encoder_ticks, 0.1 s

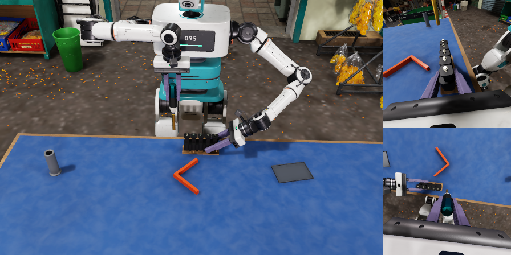R joints 114 24 -91 104 -67 93 79, 386 -57 292, 0 0 -100, 2 -100 0, 30. L joints 26 56 -55 105 -70 47 -75, 375 90 28, 2 -84 -55, -100 -3 0, 41. Torso joints 345. Base. Camera 1529 54 1082, -77 -2 -64, -4 100 1
3344,2320,1011,3227,1288,3108,2951,30,2345,2683,1425,3239,1251,2586,1194,41,345,0,0,2048

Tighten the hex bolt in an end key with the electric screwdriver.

3336,2269,1010,3219,1283,3089,2984,0,2344,2683,1425,3241,1250,2584,1195,1,345,0,0,2048
